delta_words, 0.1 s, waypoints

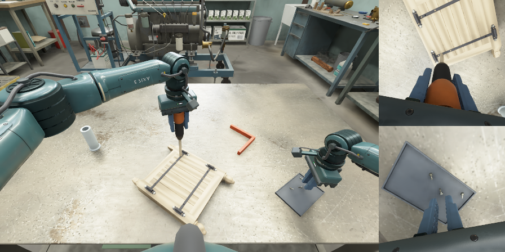R 411 548 324, 0 100 1, 14 0 99, 14. L -35 391 447, 1 100 -2, -94 0 -33, 37. Base. Head 0 41. Camera 584, 0 66 75, 100 0 0

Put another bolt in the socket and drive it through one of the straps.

R left 19 up 15 near 2 ccw 1 close 5 L left 1 up 1 close 9 E503500
